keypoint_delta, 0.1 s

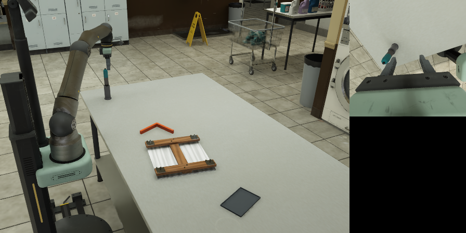R -402 664 1983, 0 100 1, 14 1 -99, 64. Base. Camera 919, 0 45 89, 100 0 0

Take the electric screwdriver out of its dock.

R501500500 B499545500
